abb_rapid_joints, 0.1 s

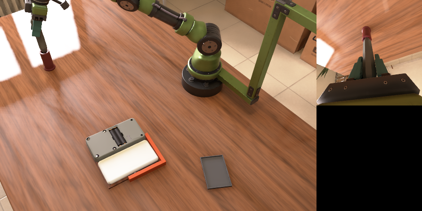R joints 38 56 -28 37 11 86 -65, 468 -451 193, 35 -12 -93, 30 95 -1, 34. Camera 687 625 912, -39 -52 -76, -80 59 0
MoveAbsJ [38.4,55.9,-27.8,37.3,11.1,86.4,-64.7], vmax, fine, tool0;
g_MoveTo 33.6;

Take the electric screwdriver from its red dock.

MoveAbsJ [37.8,52.5,-28.1,39.2,10.5,86.4,-65.0], vmax, fine, tool0;
g_MoveTo 23.6;
